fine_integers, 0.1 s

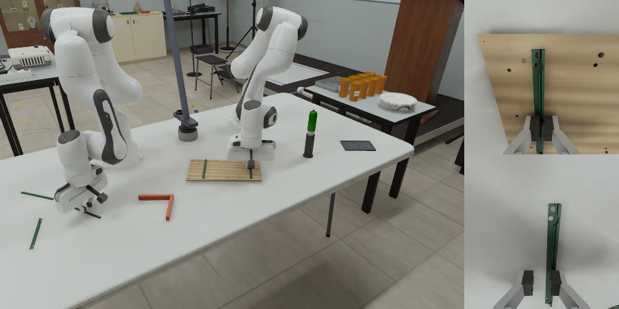R 327 -576 20, 1 -1 -100, 50 -86 1, 18. L 440 72 28, 0 0 -100, -55 -83 0, 4. Camera 1429 -676 786, -73 48 -49, 55 83 0
32699,-57618,2000,30193,8147,69,1754,43966,7160,2769,30031,-9092,16,360

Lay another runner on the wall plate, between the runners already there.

32566,-57465,2206,30209,8155,52,1754,43947,7203,2646,30033,-9084,1,424
